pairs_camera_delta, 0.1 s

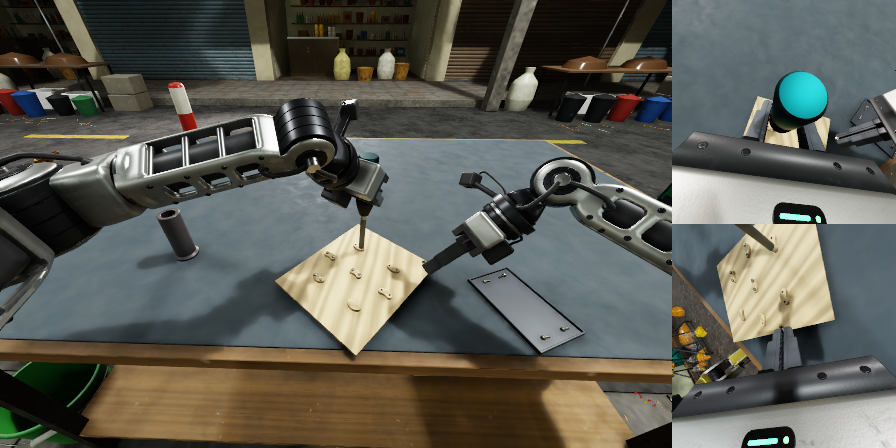R 167 73 440, -62 61 50, 62 -1 79, 2. L 57 -52 465, 44 22 87, 79 37 -49, 35. Base. Camera 380, 0 -80 -60

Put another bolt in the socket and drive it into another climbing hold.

R: position x=-23 y=-3 z=+3 rotation rx=+12.0 ry=-13.5 rz=-3.7 grip=+3 | L: position x=+0 y=+1 z=+1 rotation rx=-0.4 ry=+0.0 rz=+0.0 grip=-35 | base forward=+0 left=+0 turn_left=+0.0
